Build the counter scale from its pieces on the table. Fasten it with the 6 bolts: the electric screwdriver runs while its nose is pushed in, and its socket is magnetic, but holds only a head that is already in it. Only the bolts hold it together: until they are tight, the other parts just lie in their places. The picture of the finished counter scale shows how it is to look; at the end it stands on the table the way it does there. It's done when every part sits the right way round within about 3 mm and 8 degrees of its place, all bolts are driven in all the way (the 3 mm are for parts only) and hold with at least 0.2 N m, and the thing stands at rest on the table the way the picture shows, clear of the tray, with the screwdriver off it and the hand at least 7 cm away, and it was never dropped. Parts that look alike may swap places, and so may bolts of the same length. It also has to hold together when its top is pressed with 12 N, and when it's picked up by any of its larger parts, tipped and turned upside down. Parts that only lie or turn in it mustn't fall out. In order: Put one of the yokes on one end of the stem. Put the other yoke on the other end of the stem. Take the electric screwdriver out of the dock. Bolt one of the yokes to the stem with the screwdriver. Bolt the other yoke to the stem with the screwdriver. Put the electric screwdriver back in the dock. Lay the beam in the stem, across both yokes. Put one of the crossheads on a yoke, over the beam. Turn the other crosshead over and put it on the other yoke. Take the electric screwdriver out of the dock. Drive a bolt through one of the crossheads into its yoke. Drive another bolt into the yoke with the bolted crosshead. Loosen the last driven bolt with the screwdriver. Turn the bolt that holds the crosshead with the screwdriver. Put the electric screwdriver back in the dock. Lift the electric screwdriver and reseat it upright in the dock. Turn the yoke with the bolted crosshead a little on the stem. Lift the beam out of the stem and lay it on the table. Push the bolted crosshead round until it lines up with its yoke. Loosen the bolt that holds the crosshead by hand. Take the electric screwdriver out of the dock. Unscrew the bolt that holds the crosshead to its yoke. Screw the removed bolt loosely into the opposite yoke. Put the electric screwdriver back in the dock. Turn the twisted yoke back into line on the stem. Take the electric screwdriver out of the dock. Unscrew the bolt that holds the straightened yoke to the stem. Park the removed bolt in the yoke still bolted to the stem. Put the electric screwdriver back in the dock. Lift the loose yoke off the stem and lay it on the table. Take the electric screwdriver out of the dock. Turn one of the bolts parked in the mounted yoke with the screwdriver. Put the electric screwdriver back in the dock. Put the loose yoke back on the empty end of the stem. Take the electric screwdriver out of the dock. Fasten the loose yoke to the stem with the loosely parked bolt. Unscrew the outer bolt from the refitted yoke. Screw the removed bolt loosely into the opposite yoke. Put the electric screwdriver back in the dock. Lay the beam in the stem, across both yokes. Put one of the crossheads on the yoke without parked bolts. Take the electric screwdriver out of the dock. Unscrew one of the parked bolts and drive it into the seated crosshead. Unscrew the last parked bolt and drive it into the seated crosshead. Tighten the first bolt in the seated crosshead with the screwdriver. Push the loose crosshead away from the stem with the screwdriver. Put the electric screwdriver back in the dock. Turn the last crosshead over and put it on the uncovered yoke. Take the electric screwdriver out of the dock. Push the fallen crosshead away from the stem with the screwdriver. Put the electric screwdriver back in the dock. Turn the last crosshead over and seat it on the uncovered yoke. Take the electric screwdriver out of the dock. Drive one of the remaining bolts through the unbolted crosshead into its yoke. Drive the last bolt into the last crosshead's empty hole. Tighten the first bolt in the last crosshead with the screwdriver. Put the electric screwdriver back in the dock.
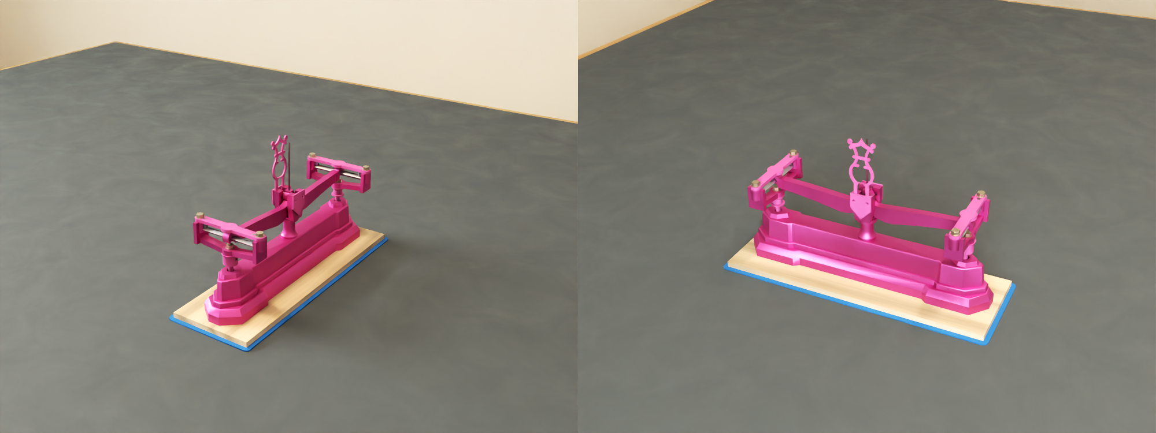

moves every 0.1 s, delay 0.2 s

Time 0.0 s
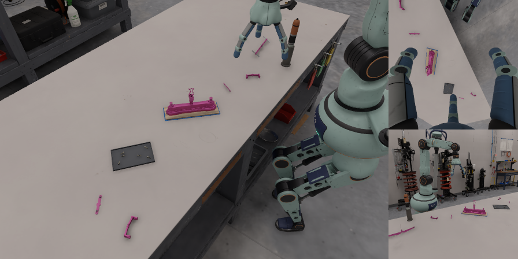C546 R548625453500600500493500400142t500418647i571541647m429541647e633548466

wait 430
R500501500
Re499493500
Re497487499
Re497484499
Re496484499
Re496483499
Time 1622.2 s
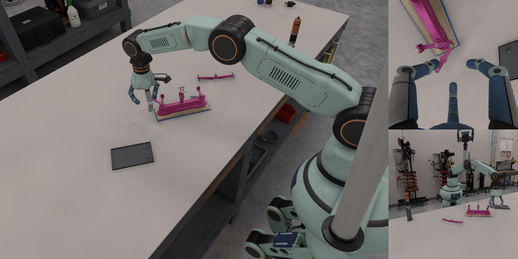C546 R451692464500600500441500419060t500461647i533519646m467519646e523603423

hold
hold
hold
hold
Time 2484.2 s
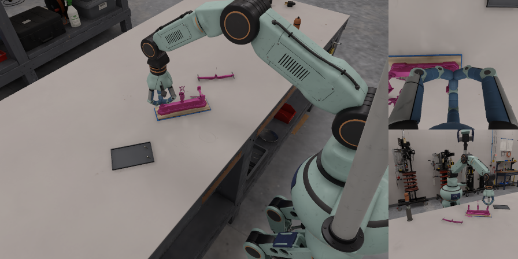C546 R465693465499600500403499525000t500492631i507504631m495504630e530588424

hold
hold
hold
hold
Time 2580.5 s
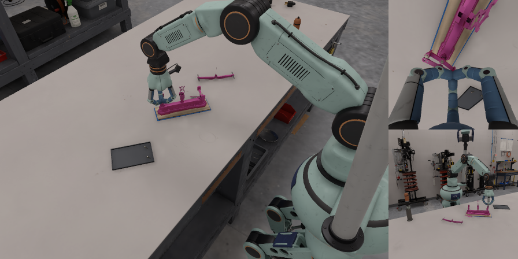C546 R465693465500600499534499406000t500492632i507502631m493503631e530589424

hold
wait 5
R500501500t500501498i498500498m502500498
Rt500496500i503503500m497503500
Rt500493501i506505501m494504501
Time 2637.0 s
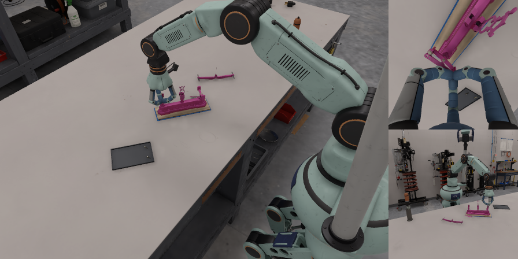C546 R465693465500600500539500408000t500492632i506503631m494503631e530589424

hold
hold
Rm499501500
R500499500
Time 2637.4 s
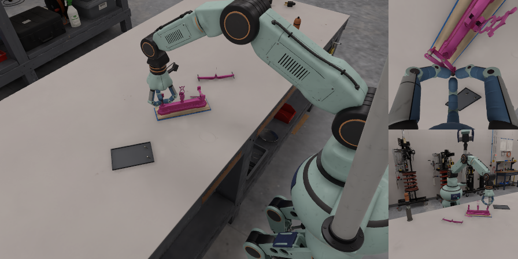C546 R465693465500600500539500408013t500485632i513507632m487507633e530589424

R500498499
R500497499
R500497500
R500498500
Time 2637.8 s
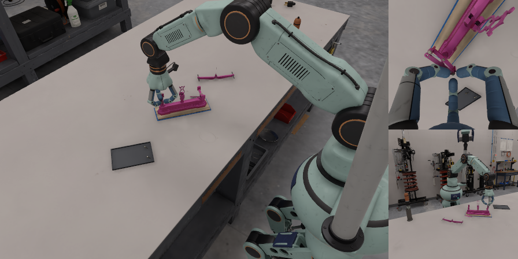C546 R465693465500600500539500408014t500485633i513508633m487508632e530588424

hold
R500499500
hold
hold
hold
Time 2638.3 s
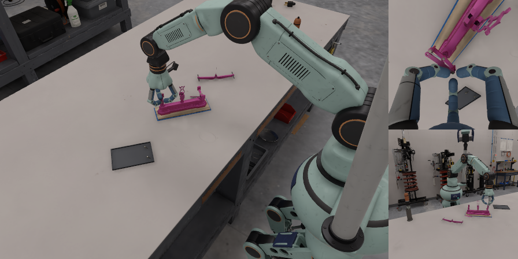C546 R465692465500600500539500408014t500485633i513508633m487508632e531588424

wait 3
R500500500500504500500
R500500500500513500500
R500500500500524500500
R500500500500536500500
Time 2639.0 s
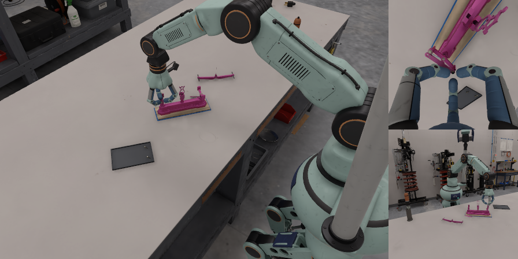C546 R465692465500600500534500406014t500485633i513508633m487508632e531588424

R500500500500544500500
R500500500500547500500
R500500500500548500500
R500500500499547500500
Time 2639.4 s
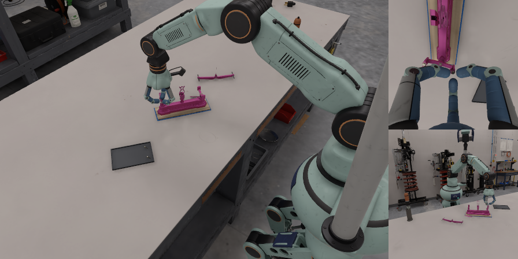C546 R465692465500600500469500405014t500485633i513508633m487508632e531588424

R500500500499547500500
R500500500500547500500
R500500500500547500500
R500500500500548500500
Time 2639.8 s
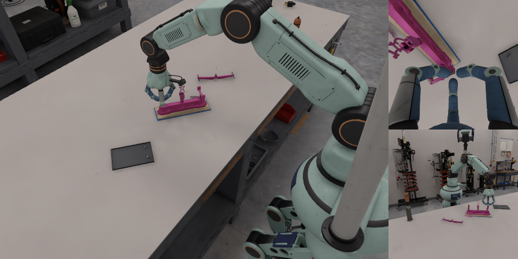C546 R465692465500600500414500449014t500485633i513508633m487508632e531588424

R500500500500547500500
R500500500499547500500
R500500500499547500500
R500500500500548500500
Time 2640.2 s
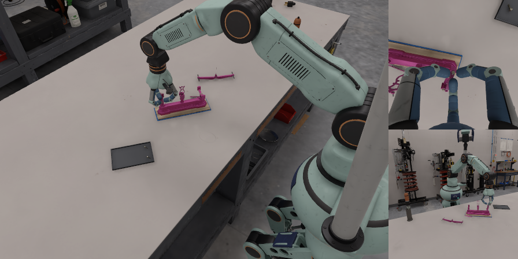C546 R465692464500600500402500519014t500485633i513508633m487508632e530588424

R500500500500547500500
R500500500500547500500
R500500501500548500500
R500500500500547500500
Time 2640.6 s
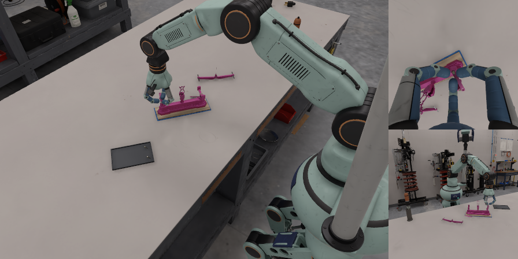C546 R465692465500600500439500579014t500485633i513508633m487508632e530588424

R500500500500547500500
R500500500500547501500
R500500500500547501500
R500500500500547500500
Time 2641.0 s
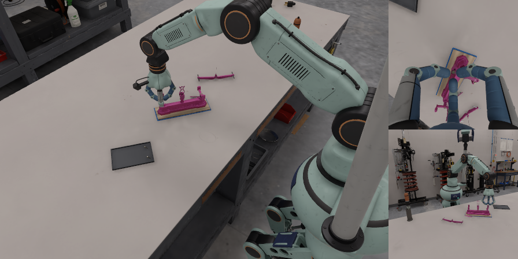C546 R465692465500600500506500600014t500485633i513508633m487508632e530588424

R500500500500548500500
R500500500500547500500
R500500500500548500500
R500500500500547500500
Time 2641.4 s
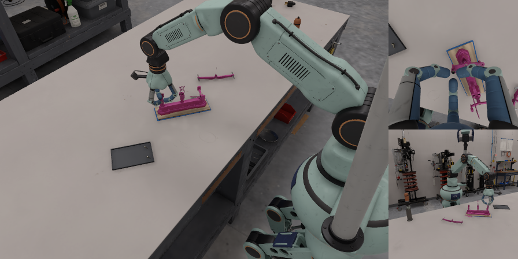C546 R465692465500600500571500571014t500485633i513508633m487508632e530588424

R500500500500543500500
R500500500500534500500
R500500500500523500500
R500500500500511500500
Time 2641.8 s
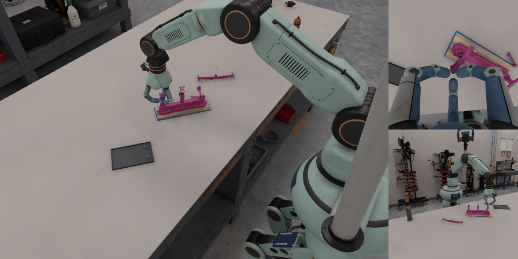C546 R465692465500600500599500515014t500485633i513508633m487508632e530588424

hold
hold
hold
hold
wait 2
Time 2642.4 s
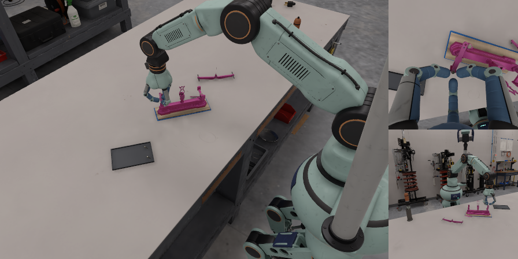C546 R465692465500600500600500505014t500485633i513508633m487508632e530588424

hold
R500501500
R500502500
R500503500
hold
R500501499
hold
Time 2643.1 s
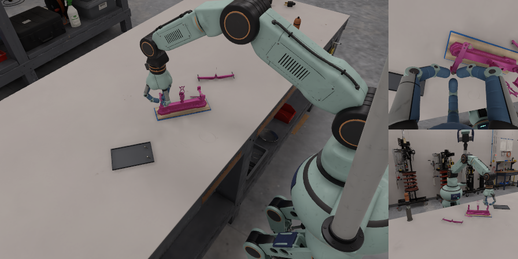C546 R465693465500600500600500505014t500485633i513508633m487508632e530588424

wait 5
Ri499500500
Rt500503499i497498498m503498498
Rt500505497i494497496m506497496
Rt500505497i493496496m507496496
Rt500504498
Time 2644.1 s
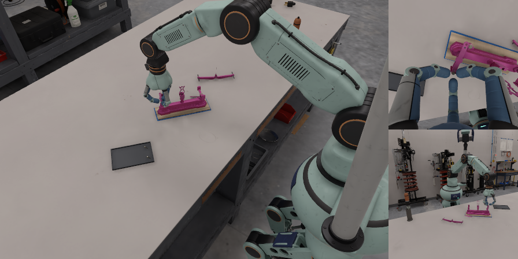C546 R465693464500600500600500505011t500487632i512507632m488507631e530588424

hold
Rt500501501i499500501m501500501
Rt500502500i497499499m503499499
Rt500501500i498500500m502499500
Rt500503499i496498498m504498498
hold
Ri495498497m505497497
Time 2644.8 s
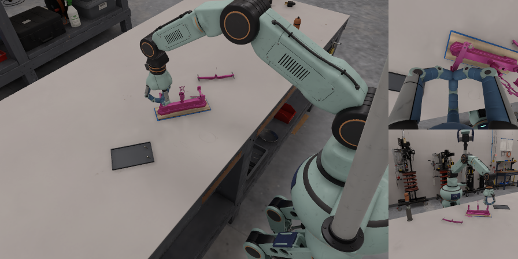C546 R465693464500600500600500505000t500492631i507503630m493504630e530588424

Rt500503498
Ri495498497
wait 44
R500501501
hold
R500501500
hold
R500501500
hold
hold
hold
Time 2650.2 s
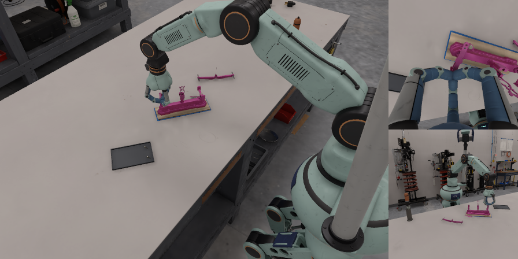C546 R465693465500600500600500505000t500492631i507503630m493504630e530589424

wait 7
R500500500500492500500
R500500500500480500500
R500500500500467500500
R500500500500456500500
R500500500500451500500
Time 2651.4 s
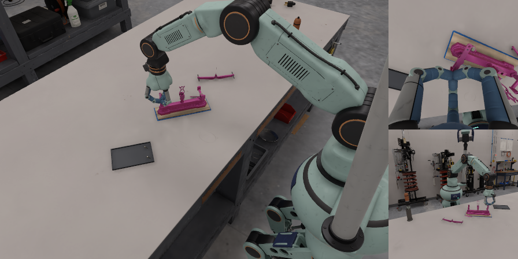C546 R465693465500600500597500526000t500492631i507503630m493504630e530589424

R500500500500449500500
R500500500500449500500
R500500500500449500500
R500500500500449500500
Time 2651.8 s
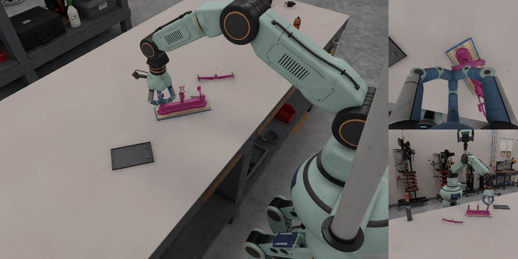C546 R465693465500600500553500585000t500492631i507503630m493504630e530589424

R500500500500449500500
R500500500500449500500
R500500500500448500500
R500500500500449500500
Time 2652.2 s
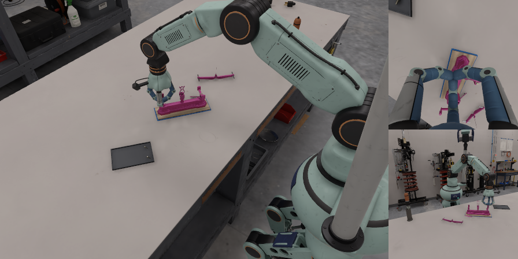C546 R465693465500600500478500598000t500492631i507503630m493504630e530588424

R501500500500449500500
R500500500500450500500
R500500500501450500500
R500500500501449500500
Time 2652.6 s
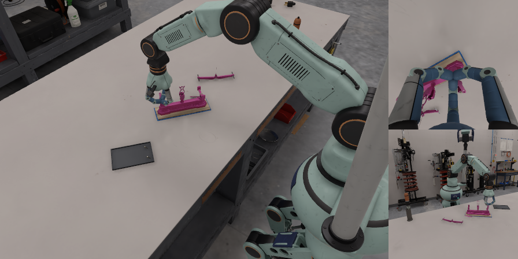C546 R465693464500600500421500561000t500492631i507503630m493504630e530588424

R500500500500449499500
R500500500500449499500
R499500500500450500500
R499500500500449500500
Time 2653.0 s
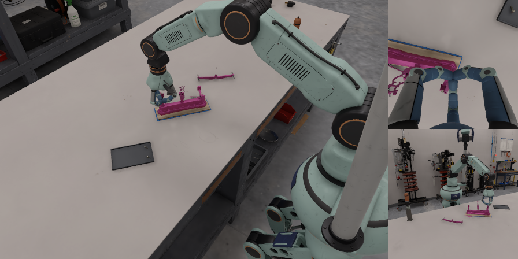C546 R465693465500600500401500489000t500492631i507503630m493504630e530589424

R500500500500449500500
R500500500500450500500
R500500500501449500500
R500500500501449500500
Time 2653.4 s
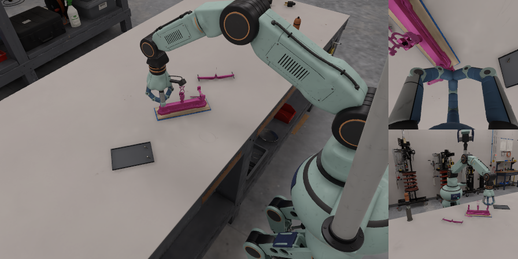C546 R465693465500600499445499417000t500492631i507503630m493504630e530589424

R500500500500449500500
R500500500500458500500
R501501500500469500500
R501500500500482500500
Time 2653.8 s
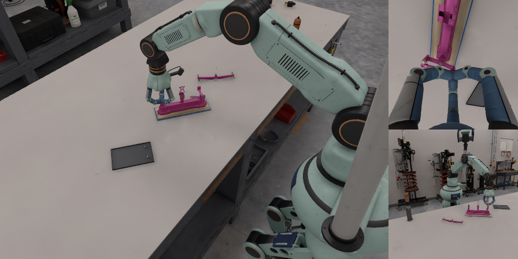C546 R465693465500600500517500401000t500492631i507503630m493504630e530589424

hold
R500500500500499500500
hold
hold
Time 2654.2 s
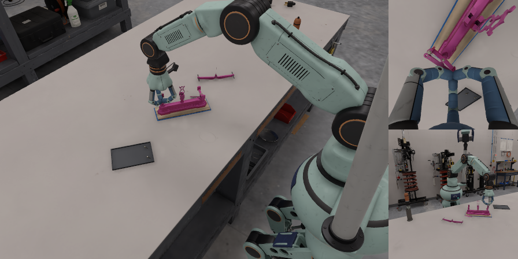C546 R465693465500600500539500408000t500492631i507503630m493504630e530589424

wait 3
Rt500501499i497499498m503499498
Rt500497501i501502501m499501501
Rt500494502i505504502m495503502
Rt500494502i506504502m494504502
hold
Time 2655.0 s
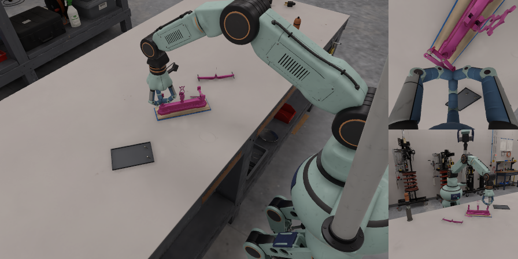C546 R465693465500600500539500408002t500490631i508504631m492504631e530589424

hold
hold
hold
R500499500
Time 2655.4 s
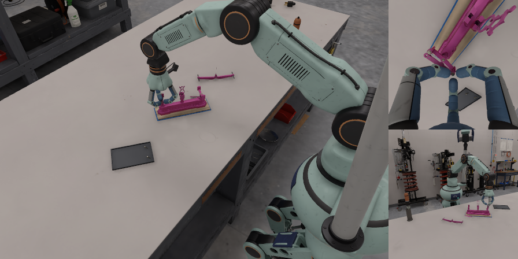C546 R465693465500600500539500408014t500485633i513507632m487508633e530589424

hold
R500498500
R500497501
R500497500
R500498500
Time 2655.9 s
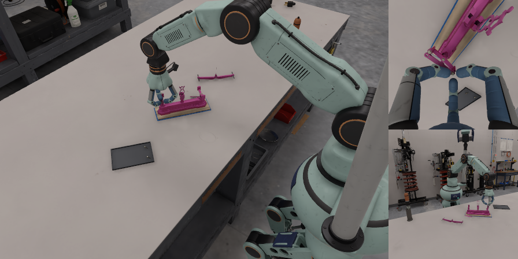C546 R465692465500600500539500408014t500485633i513507633m487508633e530588424

hold
hold
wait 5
R500500500500502500500
R500500499500510500500
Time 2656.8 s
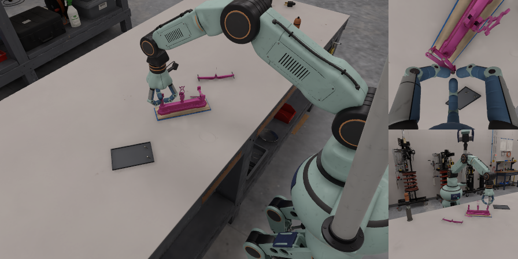C546 R465692465500600500539500408014t500485633i513507633m487508633e530588424

R499500499500520500500
R499499500500533500500
R500500500500542500500
R501500500500546500500
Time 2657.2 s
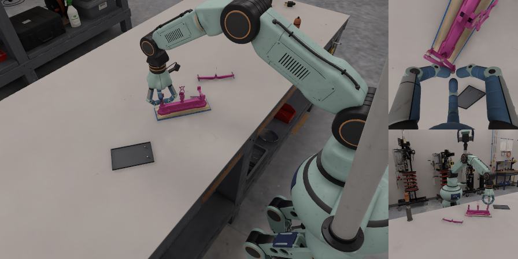C546 R465692464500600500524500403014t500485633i513507633m487508633e530588424

R500500500500547500500
R500500501500548500500
R500500501500548500500
R500500500500547500500
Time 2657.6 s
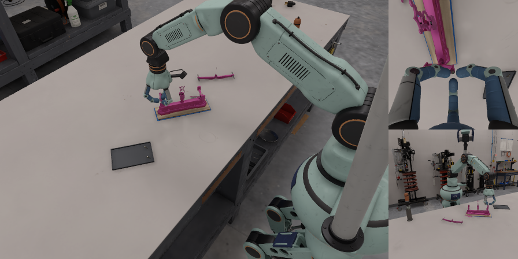C546 R465692464500600500449500414014t500485633i513507633m487508633e530588424

R500500500499547500500
R500500500499547500500
R500500500500548500500
R500500500500547500500
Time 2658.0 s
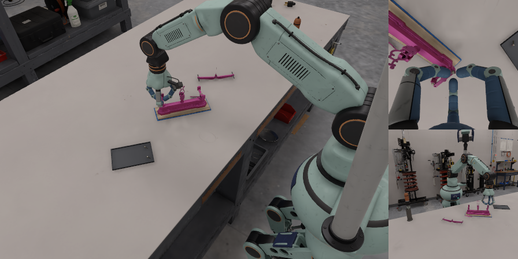C546 R465692465500600499405500469014t500485633i513507633m487508633e530588424

R500499500500547500500
R500500501500547500500
R500500500500547501500
R500500500500547501500
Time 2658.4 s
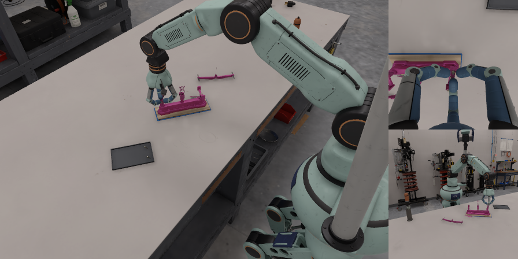C546 R465691465500600500408500540014t500485633i513507633m487508633e530588424

R500500500500547500500
R500500500500547500500
R500500500500547500500
R500500500499547500500
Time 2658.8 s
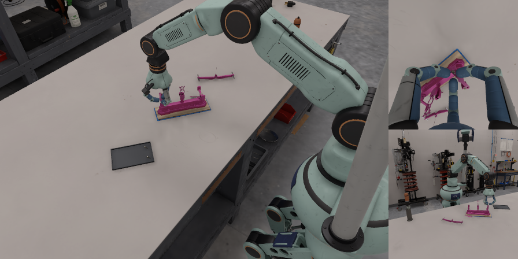C546 R465692465500600500457500590014t500485633i513507633m487508633e530588424

R500500500499547500500
R500500500500547500500
R500500500500547500500
R500500500500548500500
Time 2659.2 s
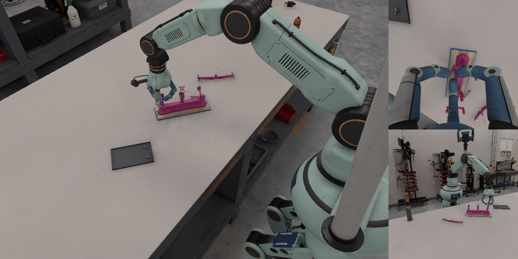C546 R465692465500600499528500596014t500485633i513507633m487508633e530588424

R501500500500547500500
R500500500500546500500
R500500500500546500500
R500500499500537500500
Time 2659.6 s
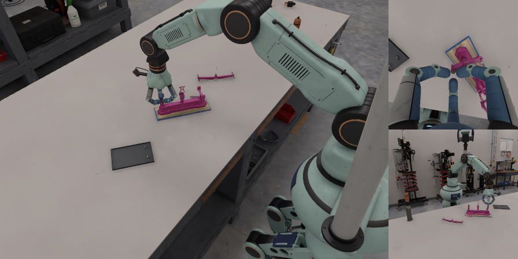C546 R465692465500600500584500554014t500485633i513507633m487508633e530588424

R500499499500527500500
R500499500500514500500
R500500500
hold
